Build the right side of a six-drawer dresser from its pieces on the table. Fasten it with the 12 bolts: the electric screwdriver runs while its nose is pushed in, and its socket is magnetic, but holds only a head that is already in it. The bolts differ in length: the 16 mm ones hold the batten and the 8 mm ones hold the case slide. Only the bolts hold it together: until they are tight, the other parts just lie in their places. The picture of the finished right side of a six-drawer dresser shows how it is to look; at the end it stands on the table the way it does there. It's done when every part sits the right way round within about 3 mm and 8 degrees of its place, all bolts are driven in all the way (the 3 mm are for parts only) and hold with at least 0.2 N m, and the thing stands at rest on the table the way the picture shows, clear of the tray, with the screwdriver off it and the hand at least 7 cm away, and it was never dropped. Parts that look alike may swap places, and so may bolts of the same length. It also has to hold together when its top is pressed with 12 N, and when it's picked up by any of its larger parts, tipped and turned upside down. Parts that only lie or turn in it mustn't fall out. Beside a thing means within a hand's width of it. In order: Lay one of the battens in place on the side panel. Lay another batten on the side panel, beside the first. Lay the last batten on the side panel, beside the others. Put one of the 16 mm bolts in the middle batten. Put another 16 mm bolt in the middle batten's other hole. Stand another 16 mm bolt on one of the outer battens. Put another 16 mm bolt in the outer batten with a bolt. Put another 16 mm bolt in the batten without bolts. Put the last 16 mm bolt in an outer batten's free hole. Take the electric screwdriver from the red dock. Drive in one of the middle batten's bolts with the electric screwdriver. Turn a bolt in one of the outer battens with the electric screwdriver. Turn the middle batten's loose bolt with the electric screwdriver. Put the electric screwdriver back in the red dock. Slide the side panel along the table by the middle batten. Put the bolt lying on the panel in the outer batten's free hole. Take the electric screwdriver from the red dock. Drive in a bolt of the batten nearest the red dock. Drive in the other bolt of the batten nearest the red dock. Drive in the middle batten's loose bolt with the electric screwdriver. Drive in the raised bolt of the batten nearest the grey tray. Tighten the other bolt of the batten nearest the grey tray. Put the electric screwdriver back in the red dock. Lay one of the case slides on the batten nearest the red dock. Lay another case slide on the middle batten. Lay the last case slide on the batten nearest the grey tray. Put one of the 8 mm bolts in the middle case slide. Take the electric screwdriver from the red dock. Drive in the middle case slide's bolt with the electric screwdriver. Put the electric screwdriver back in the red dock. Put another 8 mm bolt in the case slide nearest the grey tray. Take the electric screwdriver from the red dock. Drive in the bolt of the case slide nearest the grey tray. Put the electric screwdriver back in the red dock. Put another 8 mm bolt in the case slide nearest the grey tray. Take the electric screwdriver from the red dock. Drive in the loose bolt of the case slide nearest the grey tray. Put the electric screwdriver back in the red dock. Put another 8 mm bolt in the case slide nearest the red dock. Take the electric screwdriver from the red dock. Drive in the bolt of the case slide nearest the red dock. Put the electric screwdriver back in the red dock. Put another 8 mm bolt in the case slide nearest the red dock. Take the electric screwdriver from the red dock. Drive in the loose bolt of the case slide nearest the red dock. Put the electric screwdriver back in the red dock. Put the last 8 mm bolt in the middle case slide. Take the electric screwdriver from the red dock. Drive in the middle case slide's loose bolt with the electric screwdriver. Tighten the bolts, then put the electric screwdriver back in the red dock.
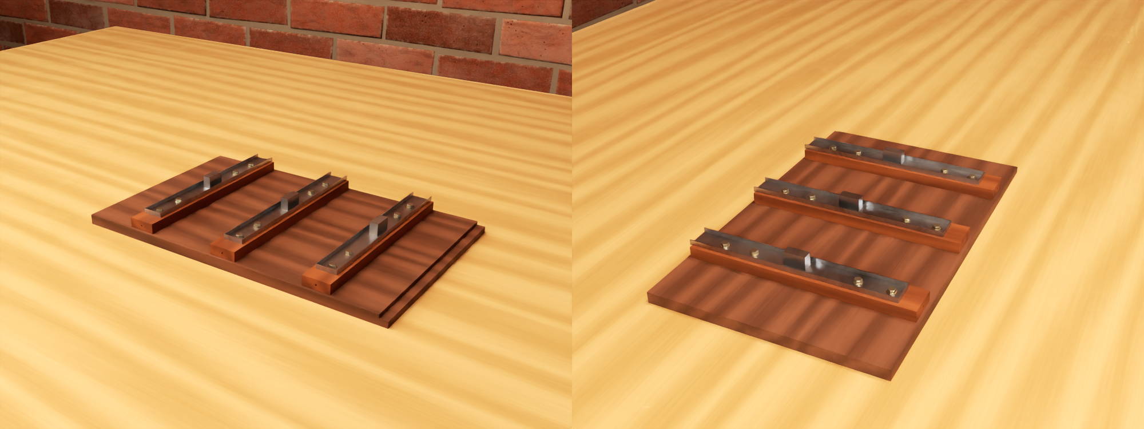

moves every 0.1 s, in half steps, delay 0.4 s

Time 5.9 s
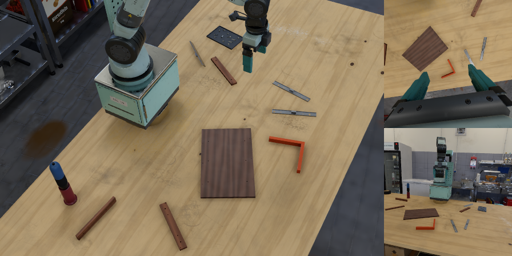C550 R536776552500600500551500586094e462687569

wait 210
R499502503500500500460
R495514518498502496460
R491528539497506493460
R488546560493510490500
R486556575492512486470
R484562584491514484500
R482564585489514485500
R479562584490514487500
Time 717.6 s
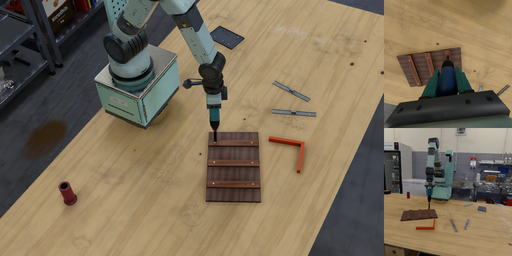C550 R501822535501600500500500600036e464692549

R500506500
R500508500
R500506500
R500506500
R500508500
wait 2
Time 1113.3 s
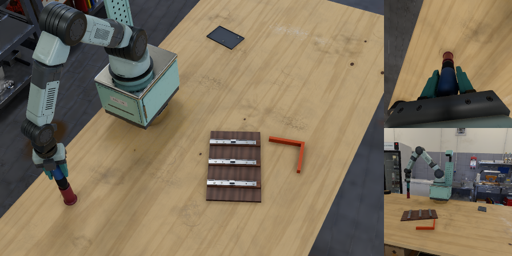C550 R370828479500600500598500517036e400704520

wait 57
R500488500
R502474499
R500452500
R500434500
R499418498
R500410500
R504406500
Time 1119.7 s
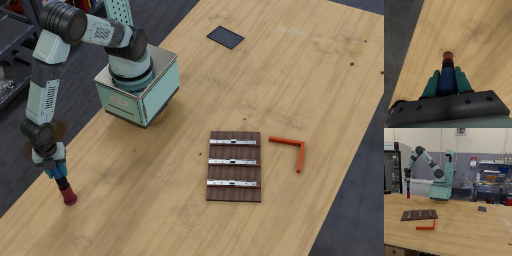C550 R370826479500600500598500517036e401703521

R517410499
R546432494e528470542
R580464492
R606488491
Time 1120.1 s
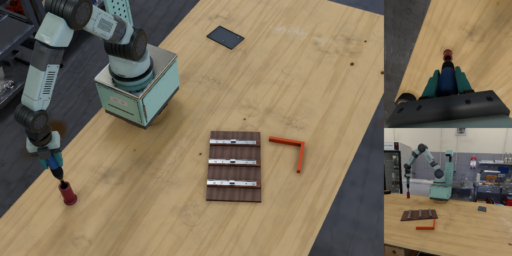C550 R370810479500600500598500517036e405696528

R617498491
R615502491
R616506493
R617508495
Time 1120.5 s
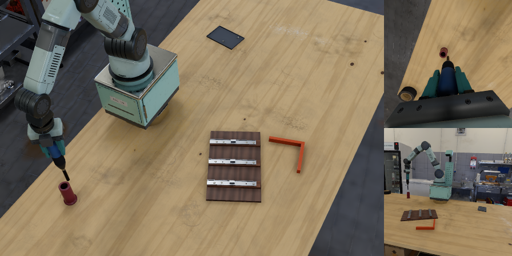C550 R379797479499600500599501517036e411690537

R614510499499500498500
R615510500
R612512504
R612512504
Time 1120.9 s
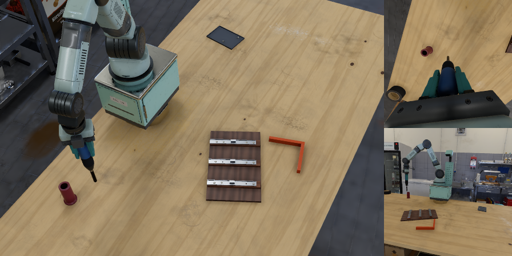C550 R403797476499600500598501517036e420688538

R612514504
R615516507
R612518510
R614520514
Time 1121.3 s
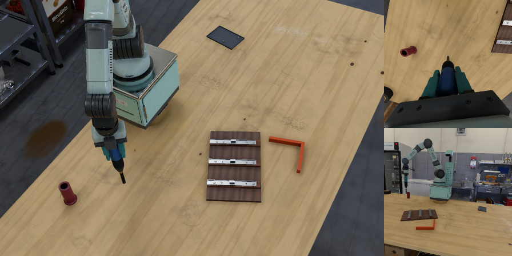C550 R427800476500600500599500517036e428688538

R615520516
R613520516
R611520517
R610522516
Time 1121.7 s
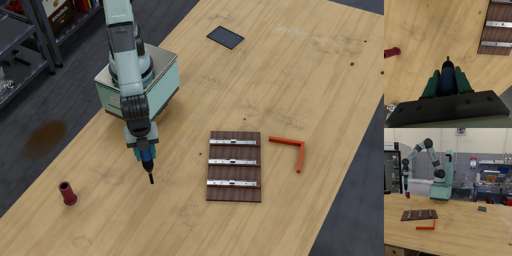C550 R450804477500600500599500517036e437689536

R612522519
R606524520
R595524520
R581524518
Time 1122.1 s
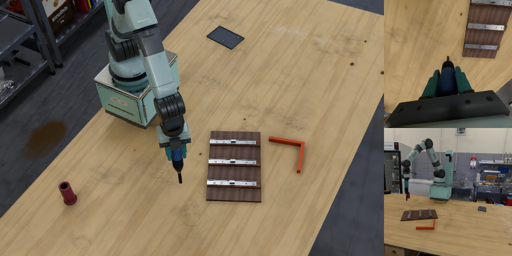C550 R473808480500600500599500517036e448693534

R565520517
R545520512
R527520507
R510514502
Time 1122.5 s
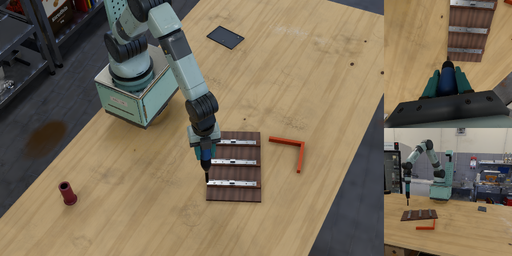C550 R495814484500600500599500517036e460698532

hold
R500498500
hold
hold
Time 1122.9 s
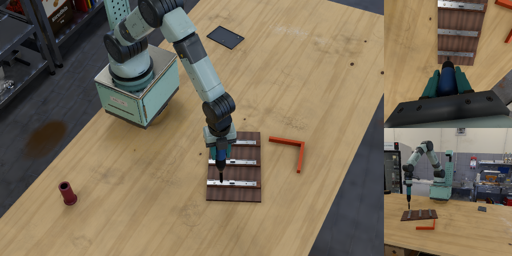C550 R505818487500600500599500517036e467702531

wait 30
R501500502
R499504507
R495508513
R495510513
R497508508
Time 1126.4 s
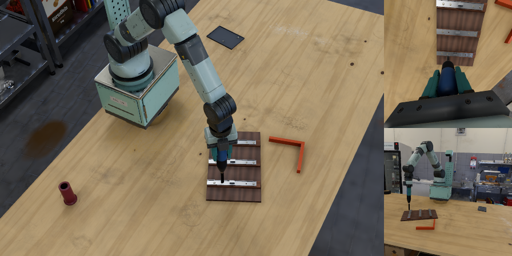C550 R505819487500600500598500517036e467703531

R499504503
hold
hold
hold
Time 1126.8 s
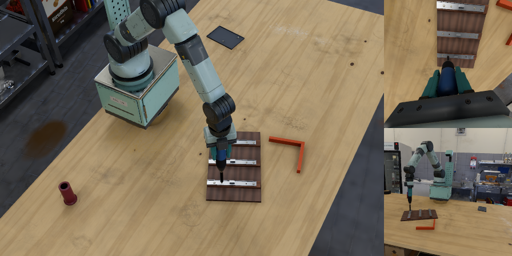C550 R505821489500600500598500517036e468703531

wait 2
R500502500
R500506500
R500508500
R500508500
R500508500
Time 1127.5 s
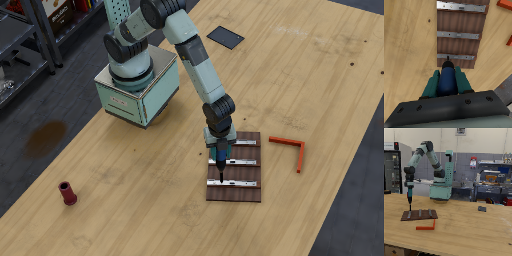C550 R505822489500600500598500517036e468703531

R500506500
hold
R500504500
R500506500
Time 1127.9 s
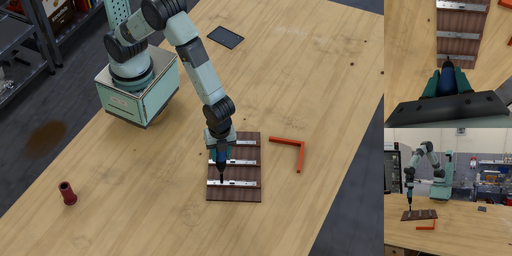C550 R505824489500600500598500517036e469704531

hold
hold
hold
R500506500
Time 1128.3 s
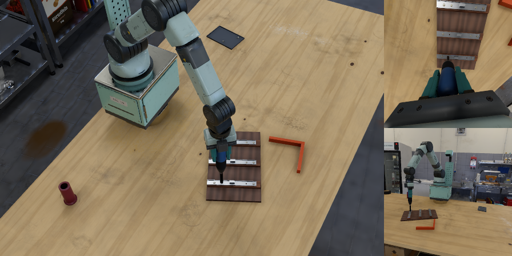C550 R505824489500600500598500517036e469704530

hold
hold
hold
R500506500
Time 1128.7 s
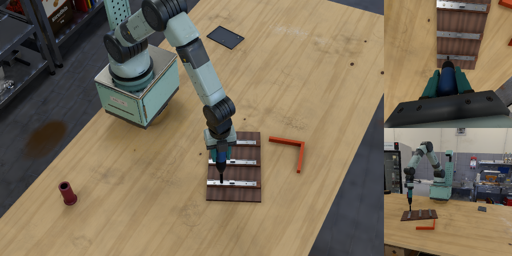C550 R505824489500600500598500517036e469704530

hold
hold
hold
Re511502506
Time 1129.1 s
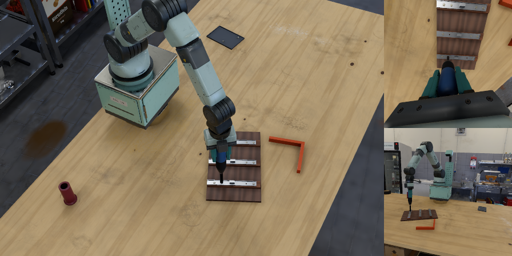C550 R505824489500600500598500517036e469704530

hold
hold
R501506502
hold
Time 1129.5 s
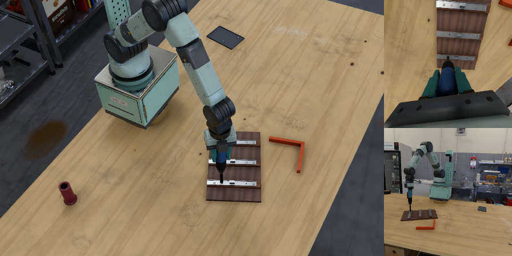C550 R505824489500600500598500517036e469705530

hold
hold
R500506500
hold
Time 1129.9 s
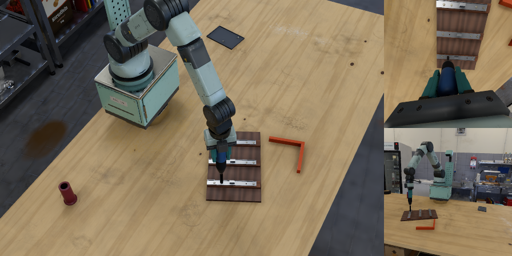C550 R505824489500600500598500517036e470705531

R500506500
hold
R500506500
hold
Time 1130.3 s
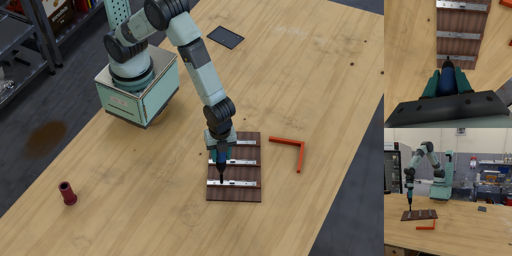C550 R505825489500600500598500517036e470705531

R500506500
hold
R500508500
hold
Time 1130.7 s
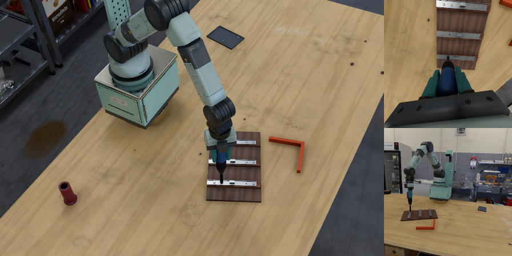C550 R505825489500600500598500517036e471705531

R500506500
hold
hold
hold
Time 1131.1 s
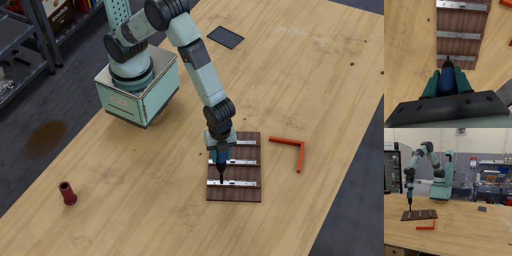C550 R505825489500600500598500517036e471705531

hold
hold
R501508502
hold
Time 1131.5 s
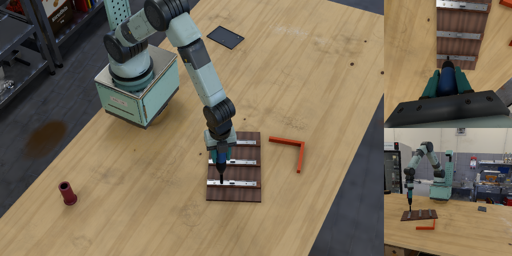C550 R505825489500600500598500517035e471705531

R500506500
hold
hold
hold
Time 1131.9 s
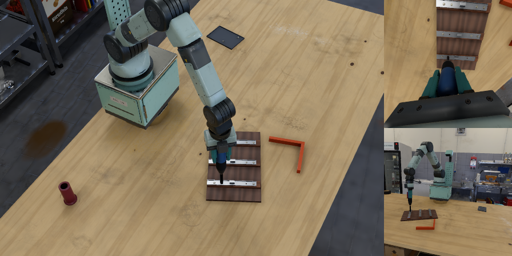C550 R505825489500600500598500517035e471705531

hold
hold
Re516504510
hold
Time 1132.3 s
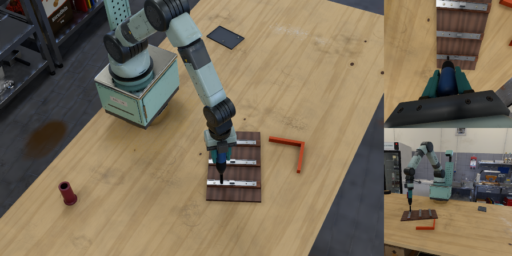C550 R505825489500600500598500517035e471705531

R501506502
hold
hold
hold
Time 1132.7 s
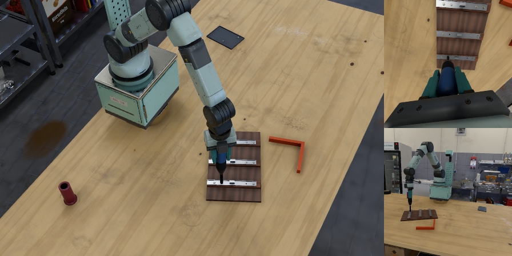C550 R505825489500600500598500517035e471705531

hold
hold
hold
hold
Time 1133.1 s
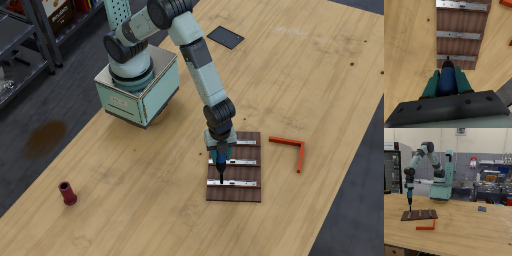C550 R505825489500600500599500517035e472705532

hold
R498504501
R495502498500500496500
R486500498502500490500
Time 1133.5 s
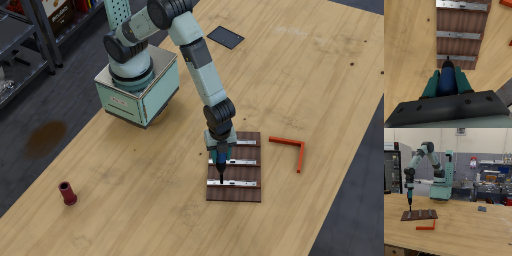C550 R505825489500600500599500517035e472705532

R476500496502502481500
R466504498502502475500
R463506497503500472500
R462508498502500471500
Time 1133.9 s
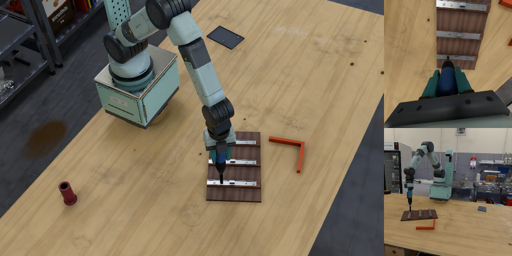C550 R504825489502600500598498517035e472705532

R463510497503500472500
R466510498503500477500
R471510498502500479500
R478504499500500487500
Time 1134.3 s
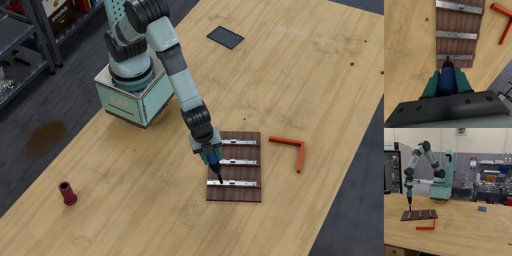C550 R497825488521598502596479517035e458702526

R487494500
R496484500
R504474500
R504470498500500504500
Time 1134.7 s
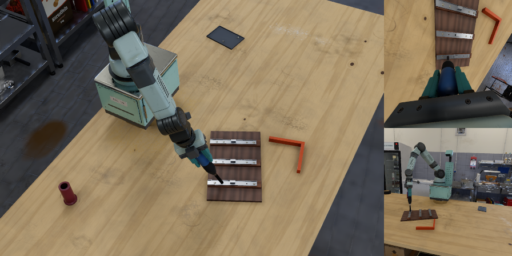C550 R491827488540592503590461516035e437704516

R501466497499500507500
R481464493500500509500
R448466487500500509500
R420468479499500507500
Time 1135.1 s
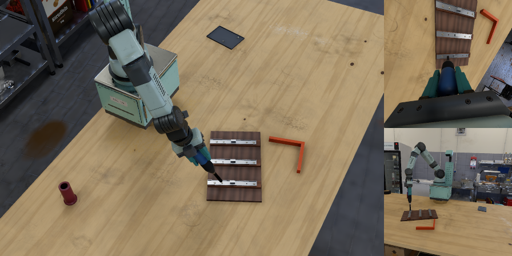C550 R490824488539592503591461516035e434702517

R401468477499500507500
R393468478500500509500
R390468480499500512500
R388470481499500512500
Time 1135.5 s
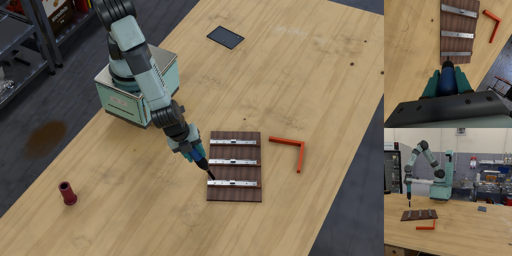C550 R483817486533594503593467517035e436697524

R386472482500500509500
R384474483500502509500
R385474484498502510500
R386476486499500512500
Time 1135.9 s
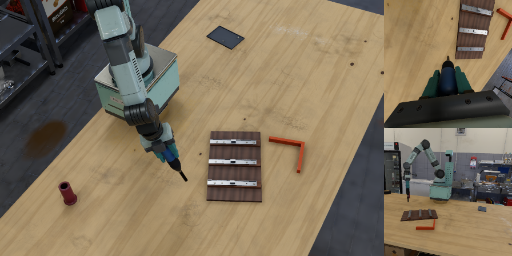C550 R462811482526596502595474517035e429692530

R384478487499500512500
R385480489500500509500
R384480491500500509500
R383480494498500510500
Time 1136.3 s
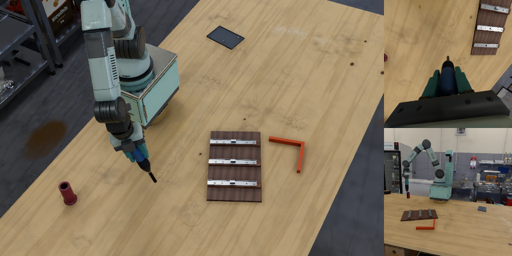C550 R438805479520598502597480516035e423690534

R384482496499500512500
R384484500499500512500e467504504
R384486502500500509500
R387488503500500509500
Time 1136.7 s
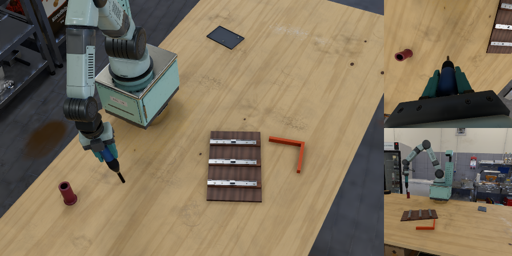C550 R414802477513599502598487517035e417689536

R396490504500500509500
R411496503498500510500
R423498504499500507500
R447506504500500504500
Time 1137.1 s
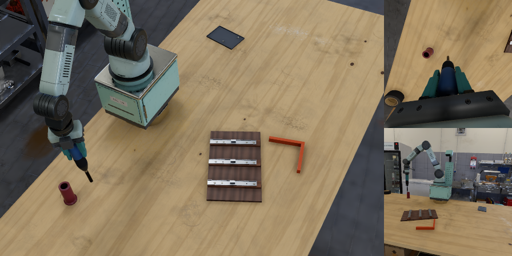C550 R390799478506600501598494517035e410690537

R470514503
R489516501499500503500
hold
hold
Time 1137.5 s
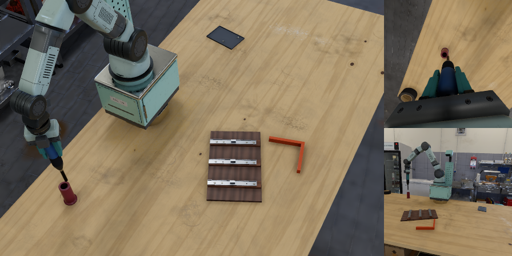C550 R372798479501600500599499517035e405691536

hold
R500498500
hold
hold
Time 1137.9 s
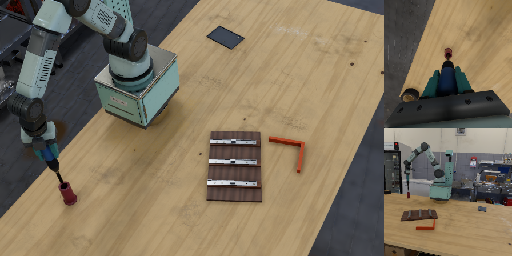C550 R370801479499600500599501517035e403693535

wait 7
R500504500
R500522500
R500542500
R500558500502500499500
R499564498
R499562498
R502554499
R500544500
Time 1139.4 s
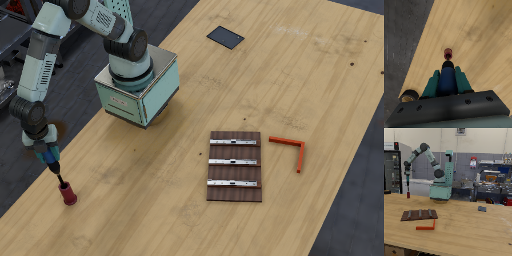C550 R370806479499600500599501517035e402694533

R500536500
R500528500
R500522500
R500518500
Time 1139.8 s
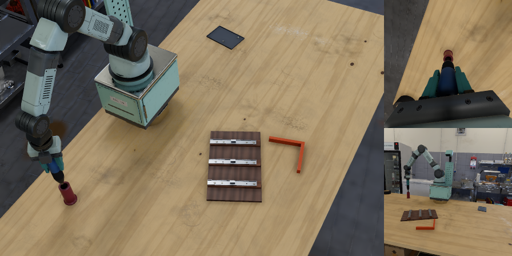C550 R370819479500600501599500517035e399700526

R500514500
hold
R500500500
hold
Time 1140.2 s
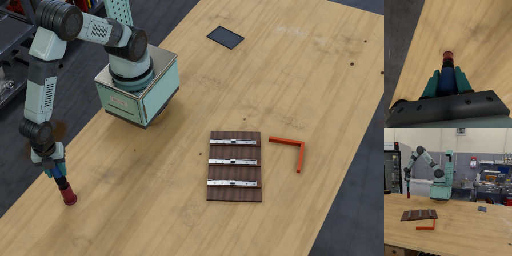C550 R370825479500600501599500517035e397703522

hold
hold
hold
hold
hold
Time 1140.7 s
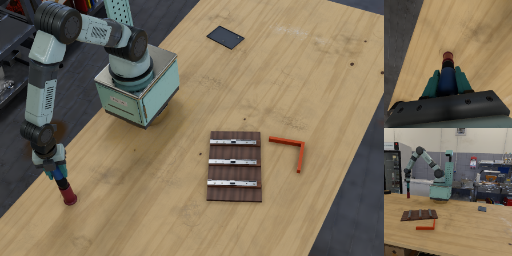C550 R370828479500600501599500517035e396705521

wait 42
R499500498500500500523
hold
hold
hold
hold
hold
R501490502
R500466500
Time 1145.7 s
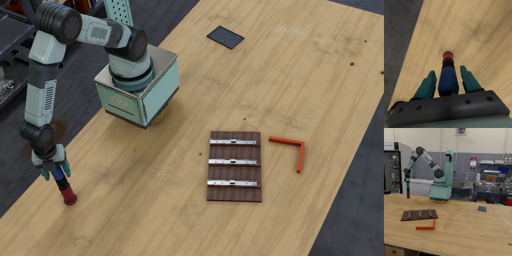C550 R370828479500600501599500517058e396705521

R500438500
R500418500
R508414498500496500460
R525428488500492500460
R551452477500484500460
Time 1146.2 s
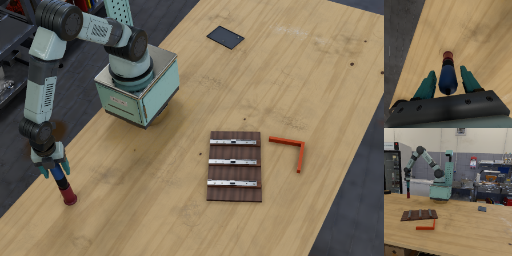C550 R370823479500600501599500517058e397703523

R578486464502474499460
R596508456502468499473e524506480
R604518453501466497500
R605520456501466497500
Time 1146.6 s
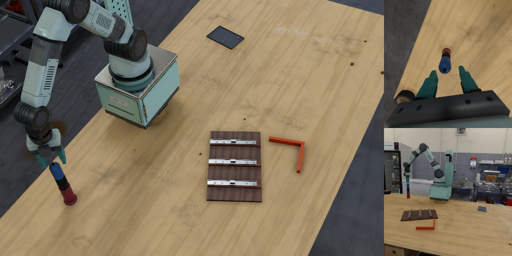C550 R373807477500600501598500520044e403695531

R610520465502466499500
R610520476502466499500
R613516483500466500500
R610516491500466500500
